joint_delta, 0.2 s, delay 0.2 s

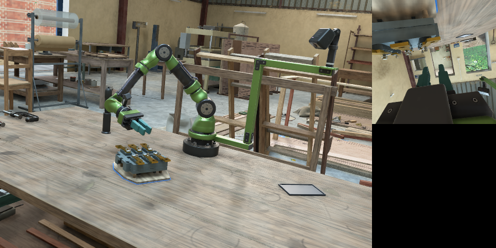R joints 53 39 13 106 11 109 -1, 330 -76 140, 11 95 -30, -99 12 3, 23. Camera 1481 820 532, -83 -51 -23, -54 83 10

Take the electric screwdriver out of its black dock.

R487429428416306615440505
